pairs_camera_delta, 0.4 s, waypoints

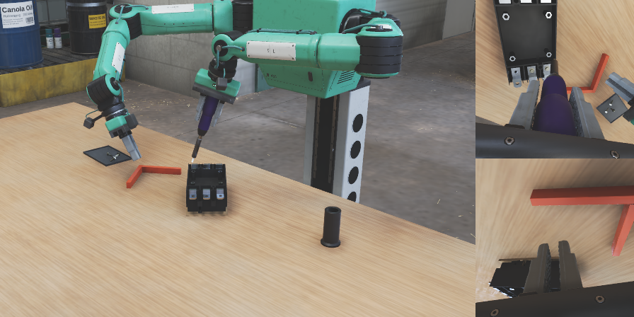R -292 -8 1733, 42 90 10, 10 -16 98, 10. L -83 -105 1587, -30 83 48, -94 -34 -1, 35. Camera 1479, 1 -93 -37

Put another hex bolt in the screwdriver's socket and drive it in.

R: position x=-36 y=-13 z=+50 rotation rx=-1.0 ry=-17.2 rz=+5.4 | L: position x=+20 y=-19 z=+30 rotation rx=-1.4 ry=-8.7 rz=-15.1 grip=-34
